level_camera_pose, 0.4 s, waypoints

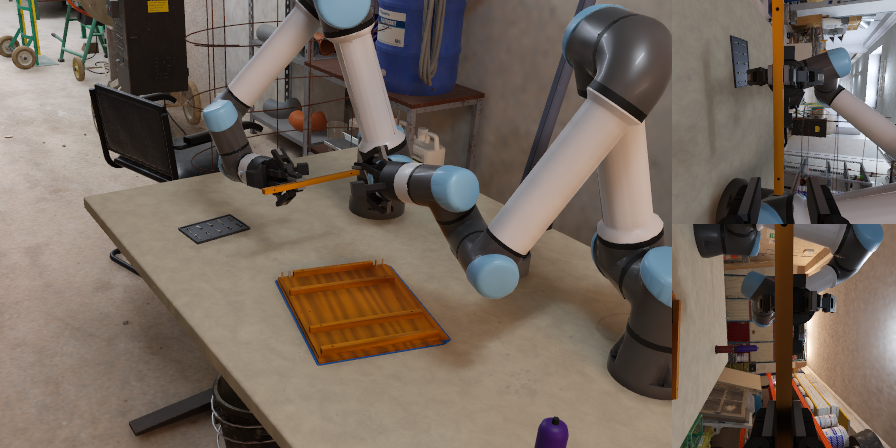R -63 571 1411, 56 -18 -81, -10 -98 15, 10. L 75 534 1361, -53 26 80, -15 -97 22, 34. Camera 1547, 2 43 90, 100 -4 0
R484643603556482419490402515010 L519634590447526580485403522034

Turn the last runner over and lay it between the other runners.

R488641600554474420486403521000 L519633590447526580486403522034
